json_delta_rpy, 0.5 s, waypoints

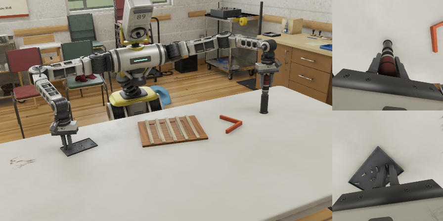R 355 -459 16, 0 0 -100, -34 -94 0, 10. L 442 573 157, 0 0 -100, -26 -97 0, 36. Base. Camera 1744 -518 734, -85 34 -39, 39 92 -5

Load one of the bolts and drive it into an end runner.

{"right": {"position": {"x": -0.1, "y": 0.0, "z": -2.2}, "grip": 0.04}, "left": {"position": {"x": 0.0, "y": 0.0, "z": 0.7}, "rotation": {"roll": 0.0, "pitch": -0.1, "yaw": 0.1}, "grip": 0.00}, "base": {"forward": -0.1, "left": 0.0, "turn_left": 0.0}}
